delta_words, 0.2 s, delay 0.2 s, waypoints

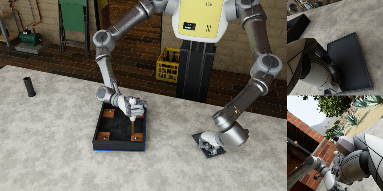R 26 656 825, 100 -3 -1, -1 -4 -100, 0, tips 23 66 114, 22 45 69, 6 44 69, -11 40 64. L 299 859 747, 4 100 3, 60 0 -80, 0, tips 19 -44 121, 20 -57 121, 7 -48 71, -11 -45 63. Base. Camera 863, 0 59 81, 100 0 0

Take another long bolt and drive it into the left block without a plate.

R left 1 down 4 tipright 1t501503497i500506494m500503496r499506492 L down 3 tipaway 0t499499499i500501499m500500500r500501501 B500501500
